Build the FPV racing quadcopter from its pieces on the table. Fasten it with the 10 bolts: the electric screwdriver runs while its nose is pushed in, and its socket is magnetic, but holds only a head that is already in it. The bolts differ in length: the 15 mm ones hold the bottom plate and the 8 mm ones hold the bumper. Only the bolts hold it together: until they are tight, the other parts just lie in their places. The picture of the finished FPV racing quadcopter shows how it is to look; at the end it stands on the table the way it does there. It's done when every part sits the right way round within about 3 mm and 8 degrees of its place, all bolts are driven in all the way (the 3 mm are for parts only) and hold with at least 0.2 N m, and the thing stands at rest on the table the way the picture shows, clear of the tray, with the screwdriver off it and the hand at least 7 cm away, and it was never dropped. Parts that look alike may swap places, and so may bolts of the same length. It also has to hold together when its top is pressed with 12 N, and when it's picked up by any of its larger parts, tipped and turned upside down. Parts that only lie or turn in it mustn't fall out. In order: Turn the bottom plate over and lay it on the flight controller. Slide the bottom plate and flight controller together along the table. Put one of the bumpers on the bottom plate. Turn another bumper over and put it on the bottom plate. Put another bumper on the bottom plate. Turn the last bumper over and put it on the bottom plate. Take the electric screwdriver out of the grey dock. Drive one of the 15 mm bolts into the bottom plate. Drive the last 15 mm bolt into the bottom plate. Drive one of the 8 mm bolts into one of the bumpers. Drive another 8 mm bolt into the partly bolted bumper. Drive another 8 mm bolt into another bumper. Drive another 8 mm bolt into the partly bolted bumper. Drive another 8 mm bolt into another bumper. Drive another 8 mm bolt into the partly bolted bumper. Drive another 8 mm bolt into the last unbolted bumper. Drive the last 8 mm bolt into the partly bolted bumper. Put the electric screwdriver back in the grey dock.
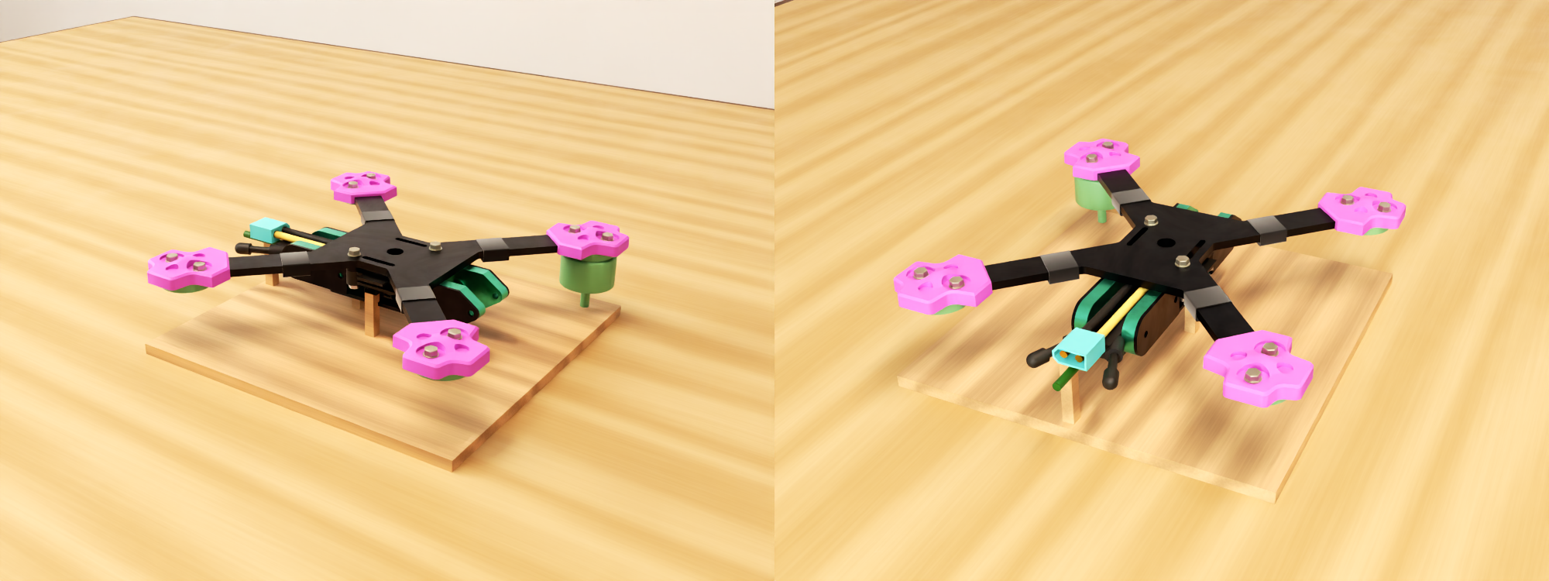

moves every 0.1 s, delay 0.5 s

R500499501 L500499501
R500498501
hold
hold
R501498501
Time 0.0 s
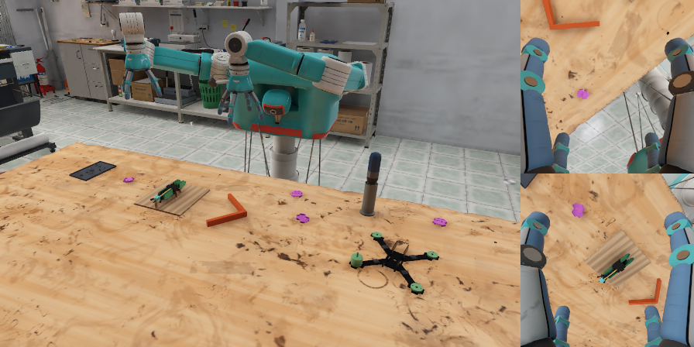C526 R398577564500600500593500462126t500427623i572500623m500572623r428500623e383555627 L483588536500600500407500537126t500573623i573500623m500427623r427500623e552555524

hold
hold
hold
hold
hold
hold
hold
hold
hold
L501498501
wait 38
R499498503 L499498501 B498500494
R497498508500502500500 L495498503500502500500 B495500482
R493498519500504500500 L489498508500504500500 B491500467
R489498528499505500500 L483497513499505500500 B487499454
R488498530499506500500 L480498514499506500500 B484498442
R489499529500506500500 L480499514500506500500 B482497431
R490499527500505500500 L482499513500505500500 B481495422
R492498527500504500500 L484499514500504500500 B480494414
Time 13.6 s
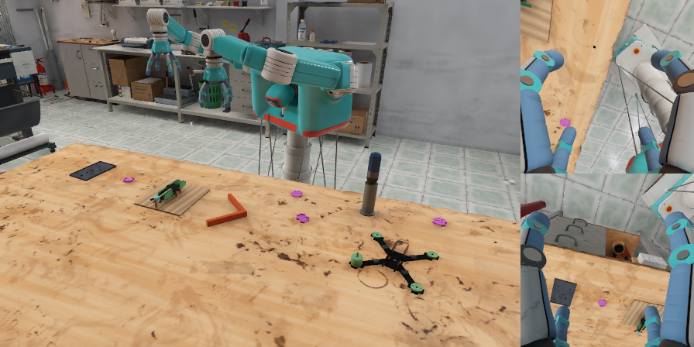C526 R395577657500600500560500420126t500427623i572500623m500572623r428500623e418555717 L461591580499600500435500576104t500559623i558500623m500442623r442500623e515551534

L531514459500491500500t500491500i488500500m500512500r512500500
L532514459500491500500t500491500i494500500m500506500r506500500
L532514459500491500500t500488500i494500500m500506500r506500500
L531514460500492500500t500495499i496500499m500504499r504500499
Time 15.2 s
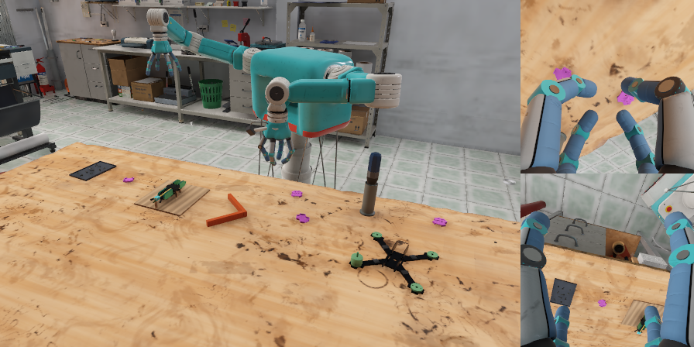C526 R395577657500600501560500420126t500427623i572500623m500572623r428500623e418556717 L515619506499600500405500531042t500529623i527500622m500473622r473500622e589562506

L531514459500491500500
L532515458499491500500
L532515459499492500500
L531515461500492500500
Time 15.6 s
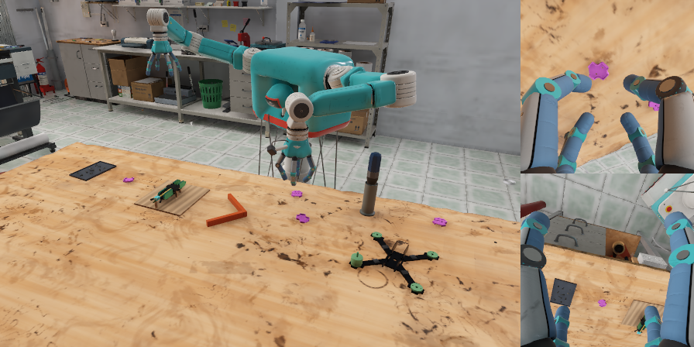C526 R395577657500600501560500420126t500427623i572500623m500572623r428500623e418556717 L527625491500600500402500520045t500530623i529500623m500471623r471500623e597561508

L531514460500491500500
L530514459500491500500
L529514460499492500500
L527513463499492500500
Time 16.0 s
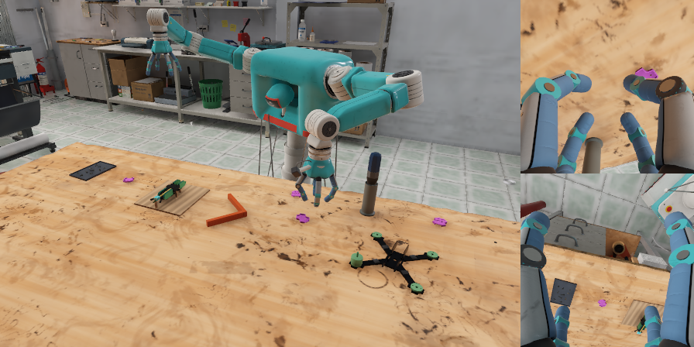C526 R395577657500600500560500420126t500427623i572500623m500572623r428500623e418556717 L540632473500600500400500507045t500530623i529500623m500471623r471500623e601562509

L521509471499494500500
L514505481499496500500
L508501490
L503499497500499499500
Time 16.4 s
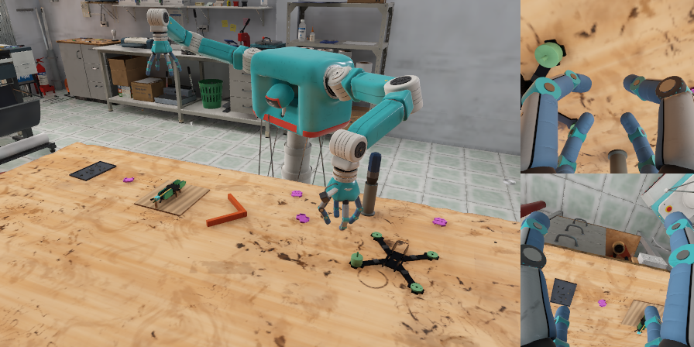C526 R395577657500600500560500420126t500427623i572500623m500572623r428500623e418556717 L554639455500600500400500494045t500530623i529500623m500471623r471500623e600567508

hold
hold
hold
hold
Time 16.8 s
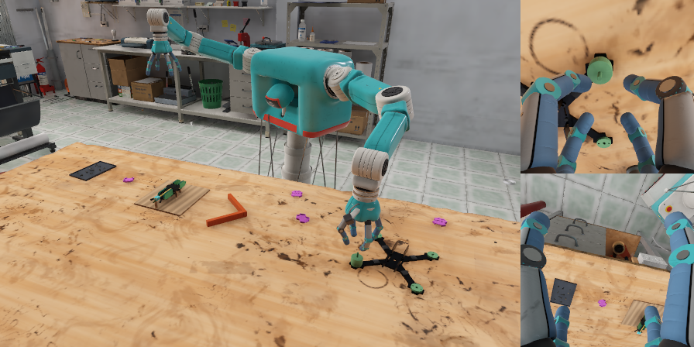C526 R395577657500600501560500420126t500427623i572500623m500572623r428500623e418556717 L563644443500600500401500485045t500530623i529500623m500471623r471500623e594574506

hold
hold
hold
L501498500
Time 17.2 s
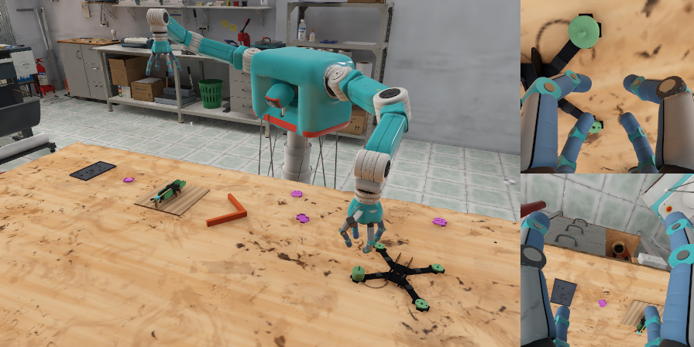C526 R395577657500600501560500420126t500427623i572500623m500572623r428500623e418556717 L564644442500600500401500484045t500530623i529500623m500471623r471500623e593574506

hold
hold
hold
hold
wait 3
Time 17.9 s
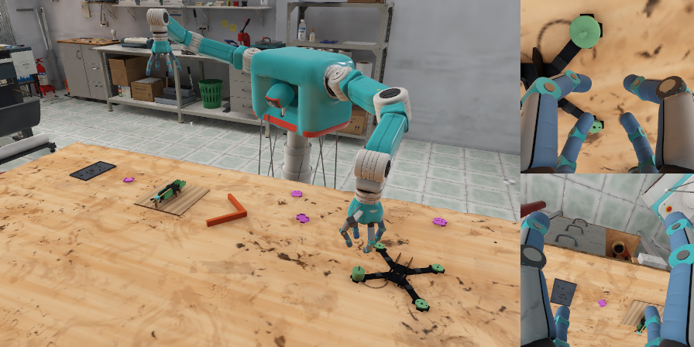C526 R395577657500600501560500420126t500427623i572500623m500572623r428500623e418556717 L564644442500600500401500484045t500530623i529500623m500471623r471500623e593574506

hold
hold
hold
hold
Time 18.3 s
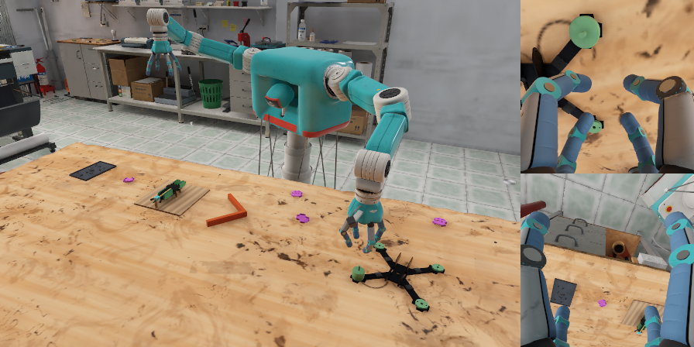C526 R395577657500600501560500420126t500427623i572500623m500572623r428500623e418556717 L564644442500600500401500484045t500530623i529500623m500471623r471500623e593574506

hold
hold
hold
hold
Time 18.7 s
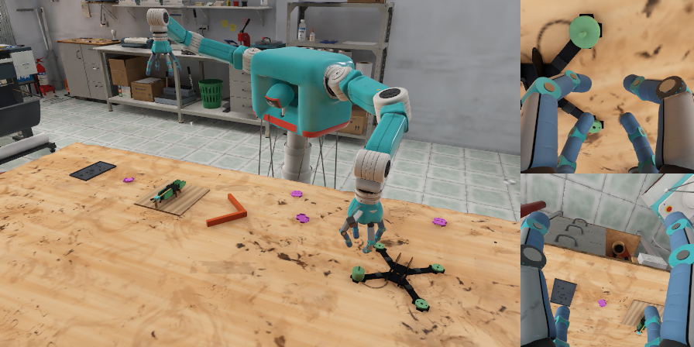C526 R395577657500600501560500420126t500427623i572500623m500572623r428500623e418556717 L564644442500600500401500484045t500530623i529500623m500471623r471500623e593574506

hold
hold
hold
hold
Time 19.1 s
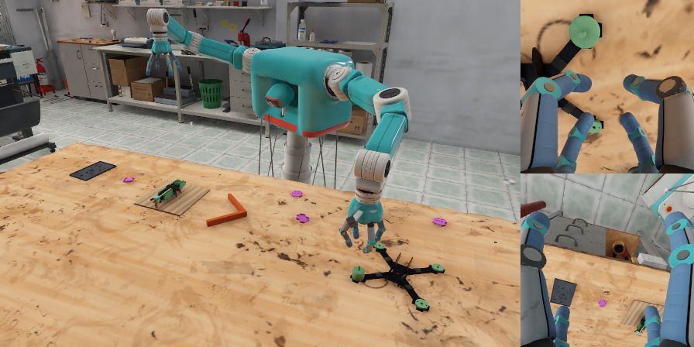C526 R395577657500600501560500420126t500427623i572500623m500572623r428500623e418556717 L564644442500600500401500484045t500530623i529500623m500471623r471500623e593574506

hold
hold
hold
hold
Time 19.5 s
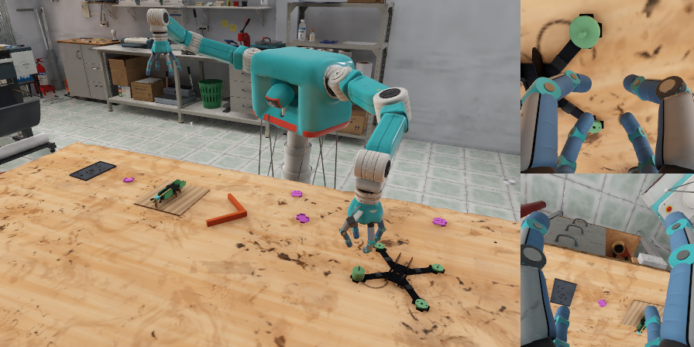C526 R395577657500600501560500420126t500427623i572500623m500572623r428500623e418556717 L564644442500600500401500484045t500530623i529500623m500471623r471500623e593574506

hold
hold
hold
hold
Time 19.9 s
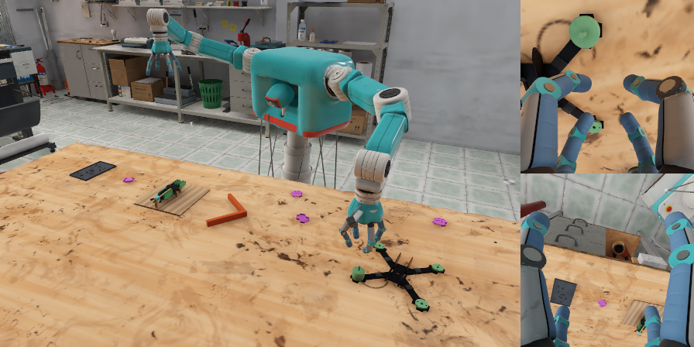C526 R395577657500600501560500420126t500427623i572500623m500572623r428500623e418556717 L564644442500600500401500484045t500530623i529500623m500471623r471500623e593574506

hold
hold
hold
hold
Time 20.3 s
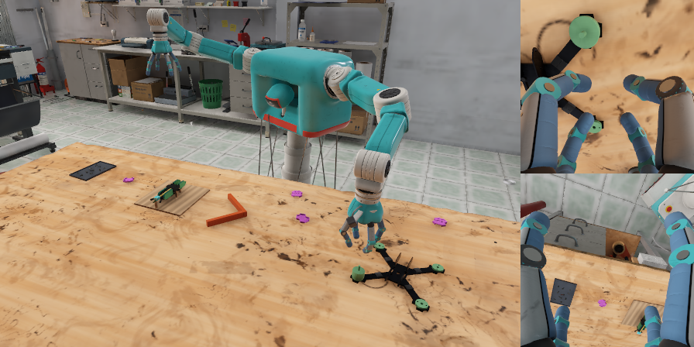C526 R395577657500600501560500420126t500427623i572500623m500572623r428500623e418556717 L564644442500600500401500484045t500530623i529500623m500471623r471500623e593574506

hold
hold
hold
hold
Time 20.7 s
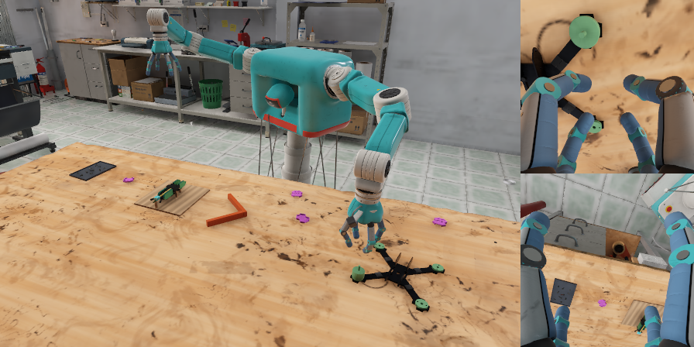C526 R395577657500600501560500420126t500427623i572500623m500572623r428500623e418556717 L564644442500600500401500484045t500530623i529500623m500471623r471500623e593574506

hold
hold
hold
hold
